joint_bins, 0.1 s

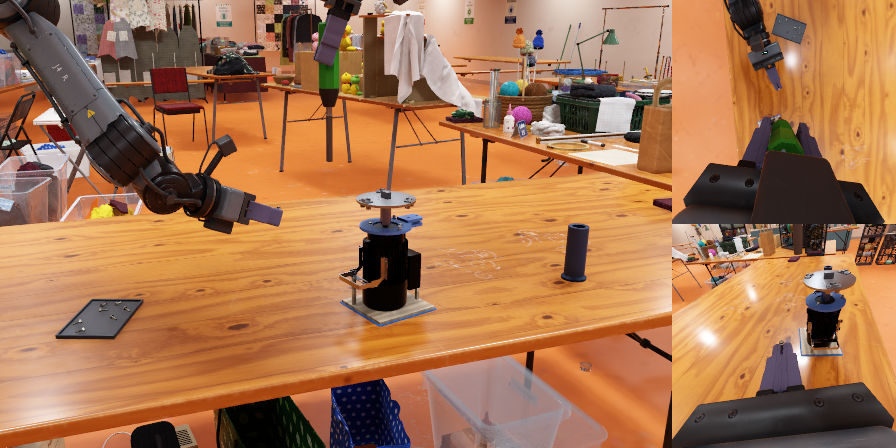R joints 3 36 -46 71 -54 24 160, 231 -106 936, -8 91 -40, 99 11 5, 2. L joints 75 24 -96 126 -69 -12 69, 253 -12 1194, -16 -30 -94, -88 48 -1, 37. Torso joints 719. Base. Camera 1160 -602 1236, -79 53 -29, 56 83 -1

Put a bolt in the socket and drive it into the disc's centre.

135 121 125 118 121 141 126 0 128 128 128 128 128 128 128 0 128 128 128 128
